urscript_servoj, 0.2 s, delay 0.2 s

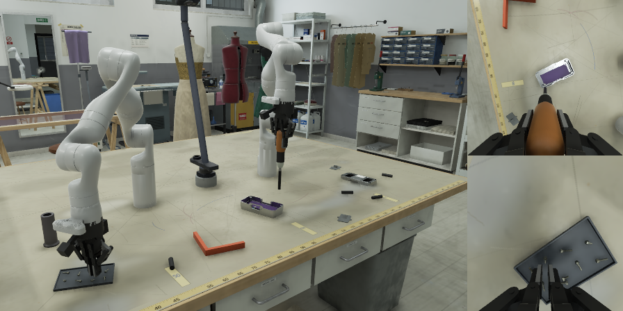R joints -29 48 15 86 -16 49 -8, 483 -652 42, -2 3 -100, -85 -53 0, 8. L joints 46 22 17 84 -9 75 -109, 437 62 286, -1 -4 -100, -99 14 0, 36. Camera 1424 -866 599, -78 56 -27, 58 81 0
servoj([-0.5079, 0.8445, 0.2615, 1.5030, -0.2729, 0.8620, -0.1382]) # right
rq_move(231) # right
servoj([0.7954, 0.3797, 0.3033, 1.4685, -0.1568, 1.3025, -1.9030]) # left
rq_move(148) # left

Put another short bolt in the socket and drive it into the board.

servoj([-0.5112, 0.8603, 0.2567, 1.5092, -0.2776, 0.8403, -0.1339]) # right
rq_move(228) # right
servoj([0.7956, 0.3788, 0.3035, 1.4661, -0.1564, 1.3054, -1.9037]) # left
rq_move(195) # left
